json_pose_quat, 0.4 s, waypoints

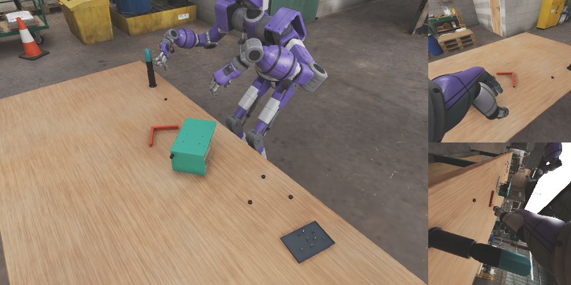R 529 -346 153, 91 -6 -40, 10 99 6, 0, tips 64 96 80, 23 80 105, 5 84 111, -13 79 106. L 502 244 257, -18 -40 -90, -97 22 9, 38, tips 15 -20 125, 21 -73 126, 4 -73 126, -13 -74 122. Base. Camera 1150 1073 845, -45 -61 -65, -80 60 0
{"right": {"position": [0.529, -0.346, 0.153], "rotation": [0.546, 0.055, 0.836, -0.002], "gripper": 0.000, "thumb": [0.064, 0.096, 0.080], "index": [0.023, 0.080, 0.105], "middle": [0.005, 0.084, 0.111], "ring": [-0.013, 0.079, 0.106]}, "left": {"position": [0.502, 0.244, 0.257], "rotation": [0.198, 0.618, -0.754, 0.100], "gripper": 0.038, "thumb": [0.015, -0.020, 0.125], "index": [0.021, -0.073, 0.126], "middle": [0.004, -0.073, 0.126], "ring": [-0.013, -0.074, 0.122]}, "base": [0.000, 0.000, 0.000]}

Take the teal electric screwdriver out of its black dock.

{"right": {"position": [0.558, -0.390, 0.153], "rotation": [0.559, 0.056, 0.827, 0.002], "middle": [0.005, 0.084, 0.112]}}
